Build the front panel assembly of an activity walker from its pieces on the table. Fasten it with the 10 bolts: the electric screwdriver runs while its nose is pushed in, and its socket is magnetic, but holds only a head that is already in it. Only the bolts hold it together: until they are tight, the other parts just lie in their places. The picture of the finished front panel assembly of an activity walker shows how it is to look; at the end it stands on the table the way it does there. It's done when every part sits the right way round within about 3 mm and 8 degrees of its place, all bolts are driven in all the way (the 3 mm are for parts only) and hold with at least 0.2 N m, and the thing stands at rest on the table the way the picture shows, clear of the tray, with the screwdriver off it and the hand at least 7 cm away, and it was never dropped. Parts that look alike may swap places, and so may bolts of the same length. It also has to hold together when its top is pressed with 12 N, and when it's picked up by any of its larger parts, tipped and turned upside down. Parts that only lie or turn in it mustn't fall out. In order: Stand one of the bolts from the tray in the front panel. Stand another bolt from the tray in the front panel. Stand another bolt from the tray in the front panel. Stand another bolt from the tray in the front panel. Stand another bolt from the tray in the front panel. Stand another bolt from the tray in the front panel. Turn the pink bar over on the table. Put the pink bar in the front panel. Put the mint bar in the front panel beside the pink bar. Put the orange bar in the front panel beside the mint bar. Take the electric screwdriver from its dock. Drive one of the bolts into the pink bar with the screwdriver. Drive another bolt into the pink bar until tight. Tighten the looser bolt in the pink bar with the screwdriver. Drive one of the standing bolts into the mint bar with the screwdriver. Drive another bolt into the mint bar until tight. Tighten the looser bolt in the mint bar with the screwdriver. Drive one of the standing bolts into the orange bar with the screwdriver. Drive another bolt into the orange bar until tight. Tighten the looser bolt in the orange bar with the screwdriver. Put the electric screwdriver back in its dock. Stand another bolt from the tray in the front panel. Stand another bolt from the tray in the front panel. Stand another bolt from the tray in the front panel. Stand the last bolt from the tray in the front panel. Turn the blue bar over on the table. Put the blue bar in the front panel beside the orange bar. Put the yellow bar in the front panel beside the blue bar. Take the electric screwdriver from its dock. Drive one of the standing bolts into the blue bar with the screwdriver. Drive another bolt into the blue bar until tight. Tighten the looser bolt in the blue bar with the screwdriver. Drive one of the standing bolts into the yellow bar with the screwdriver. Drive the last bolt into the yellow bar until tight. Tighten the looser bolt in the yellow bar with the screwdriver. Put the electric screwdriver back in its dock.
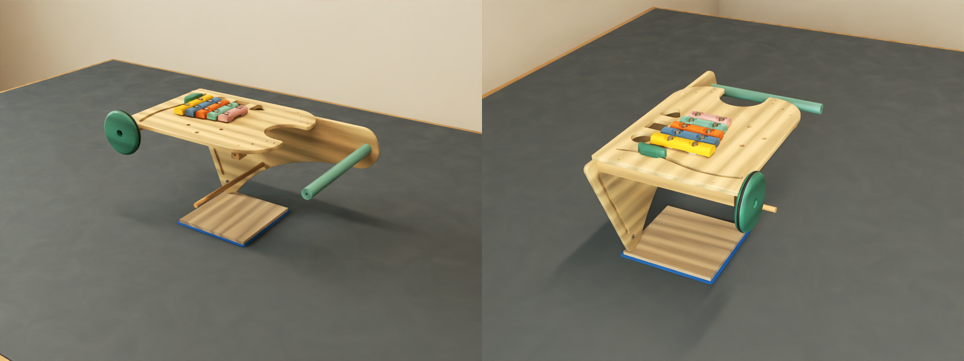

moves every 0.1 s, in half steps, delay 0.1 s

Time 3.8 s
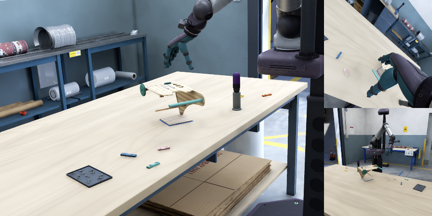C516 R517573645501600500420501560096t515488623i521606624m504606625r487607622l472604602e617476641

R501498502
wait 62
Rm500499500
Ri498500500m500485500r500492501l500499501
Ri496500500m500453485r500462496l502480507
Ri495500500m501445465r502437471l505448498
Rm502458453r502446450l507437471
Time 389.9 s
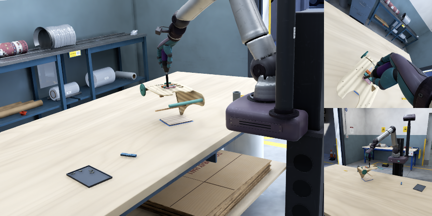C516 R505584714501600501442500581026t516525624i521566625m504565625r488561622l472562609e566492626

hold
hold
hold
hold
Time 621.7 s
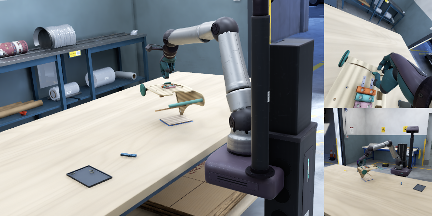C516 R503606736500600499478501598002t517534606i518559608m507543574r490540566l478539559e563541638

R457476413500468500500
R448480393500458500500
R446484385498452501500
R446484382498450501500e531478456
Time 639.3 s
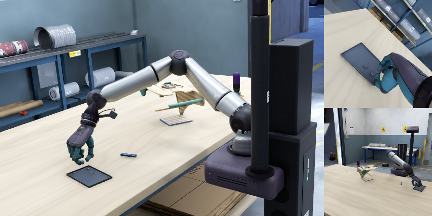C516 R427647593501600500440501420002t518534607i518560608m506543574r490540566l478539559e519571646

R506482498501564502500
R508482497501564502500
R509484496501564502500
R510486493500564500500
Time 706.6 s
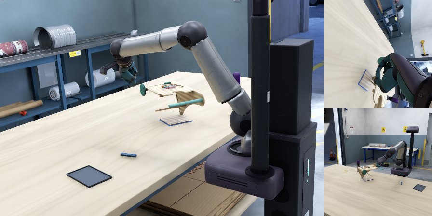C516 R472602694545587521457501590000t518539606i519551608m506545563r490543556l478542551e529541603

R558518625
R556518621
R554516618
R550514608
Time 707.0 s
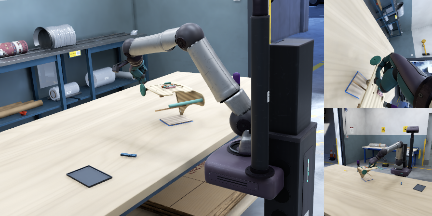C516 R480604713545587521457501590000t518539606i519551608m506545563r490543556l478542551e528543612

R545512597
R534514573
R524516551
R514516529
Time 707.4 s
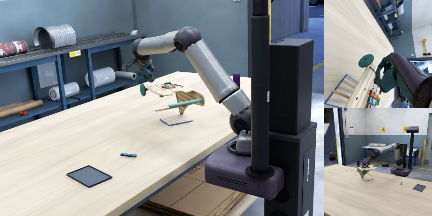C516 R488607730545587521457501590000t518539606i519551608m506545563r490543556l478542551e527547622

R507512514
R503506505
Rt502515491
hold
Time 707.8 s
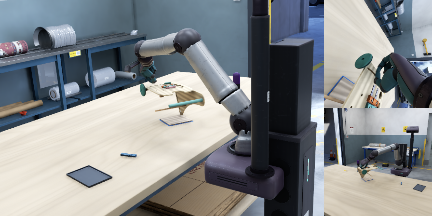C516 R489610734545587521457500590000t518539606i519551608m506545563r490543556l478542551e527549625

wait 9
R502500499
R502504499
R503508498
R502512496
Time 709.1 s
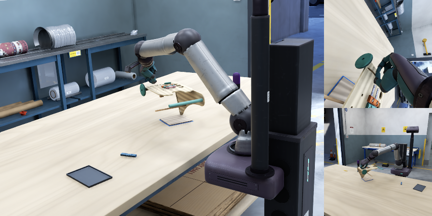C516 R489610734545587521457500590000t518539606i519551608m506545563r490543556l478542551e527549625

R502510496i504485487
R501508497
hold
hold
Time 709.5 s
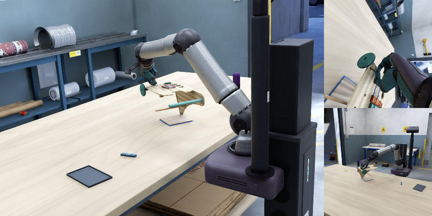C516 R489612734545587521457500590000t518539606i519551608m506545563r490543556l478542551e527549625

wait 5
Rt502511494i503489491
Rt501503499i501496498
Rt500499500i500501500
Rt500496500i500504500
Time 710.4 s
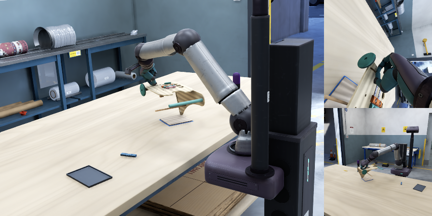C516 R489612734545587521457500590000t518539606i519551608m506545563r490543556l478542551e526549625

hold
Rt500498500i499505500m500500502r500499501l500499501
Rt500501500m500499506r500500503l500500503
Rr500499504l500499504
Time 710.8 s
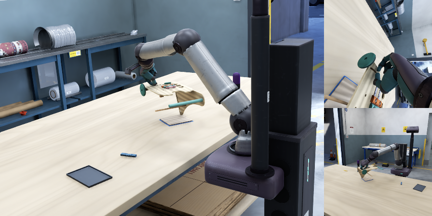C516 R489612734545587521457500590000t518536606i519556608m506544565r490543557l478541552e526549625

Rt500499500i500503500m500500505r500497505l501498506
Rt500498500m500501504r500498506
Ri500502500l500500502
Rm500500502r500500502l500500502
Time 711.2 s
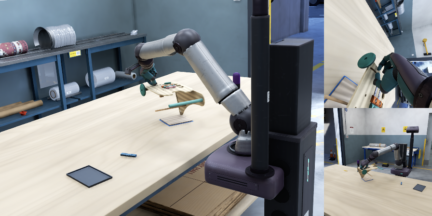C516 R489612734545587521457500590002t518535606i519559608m506544571r490541564l478540558e526549625

Rm500500502r500500502
R502492499l501499502
R503486501498500504500m500500502
R509482503493500514500
R515482505486500526500m500499501
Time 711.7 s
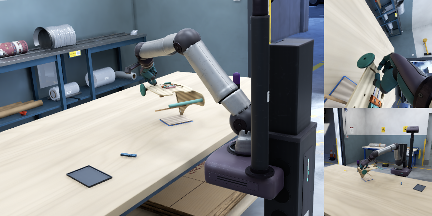C516 R489611734543588520457500590003t518534606i518560608m507544574r490541566l479539560e528548625

R519482507483500535500
R519484504480500539500
R520484506481500541500
R519484504481500541500
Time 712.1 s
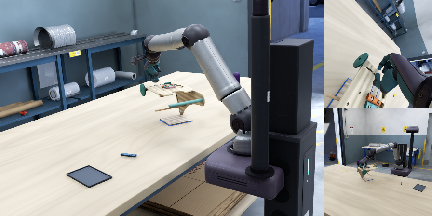C516 R491609734523597510457501590002t518534606i518560608m507543574r490541566l479539560e537544629

R518484505482500538500
R515486505484500534500
R512490504488500525500
R508494502493500514500
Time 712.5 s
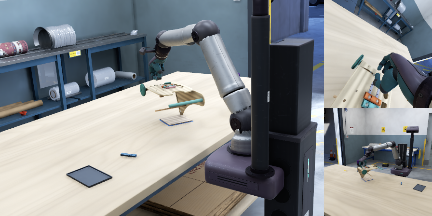C516 R493607735504600501457501590002t518534606i518560608m507543574r490541566l479539560e544543631

hold
hold
hold
R502498499
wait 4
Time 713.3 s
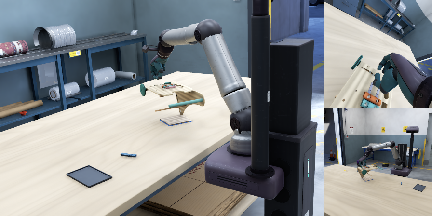C516 R493606735500600499457501590002t518534606i518560608m507543574r490541566l479539560e546542633

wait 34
R498492482500496500500
R491484461500490500500t500497501i500502500
R481482424500478500500t499486502i498514500
R472488396500466500500t499486501i498514500
R467494378500456500500t499490499
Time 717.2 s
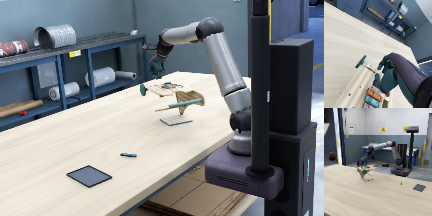C516 R491604727500600499450501587014t517527608i518567608m507543574r490541566l479539560e550538626

R466498372500452500500t499495499
R465500370500452500500
R463498371498452501500
R466500372498452501500
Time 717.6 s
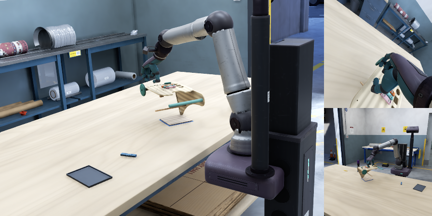C516 R486604708500600500431501572024t516520607i516574608m507543574r490541566l479539560e556534619

R470508371498452501500
R472518370500452500500
R470526371500452500500
R468536375498450501500
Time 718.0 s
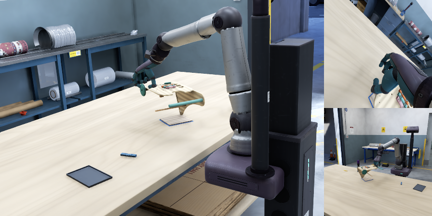C516 R479606683500600500411500546025t516519607i516574608m507543574r490541566l479539560e563530609

R467546381497450499500
R469554384497452499500
R469560384498452501500
R470564386498452501500
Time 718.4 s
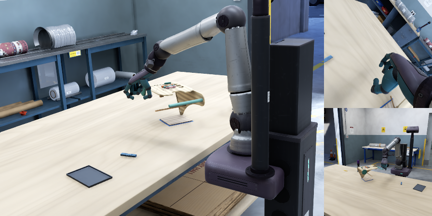C516 R474613665501600499402501522025t516519607i516574608m507543574r490541566l479539560e564530608

R470566386500452500500
R471564387500452500500
R472562389500454500500
R476558398498458501500
